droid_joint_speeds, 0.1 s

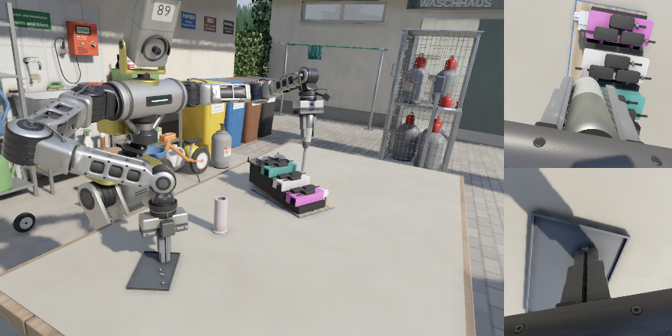R joints 77 62 -99 107 -105 72 -102, 412 -294 15, 4 -3 -100, 50 87 0, 2. L joints 91 55 -71 81 -92 99 -2, 523 338 252, 16 -9 -98, -47 -88 0, 34. Torso joints 357. Base. Camera 963 -850 526, -46 83 -32, 86 51 7

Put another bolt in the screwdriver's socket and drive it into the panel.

[0.00, 0.00, 0.00, 0.00, 0.00, 0.00, 0.00, 1.00, 0.00, 0.00, 0.00, 0.00, 0.00, 0.00, 0.00, 0.78, 0.000, 0.000, 0.000, 0.00]
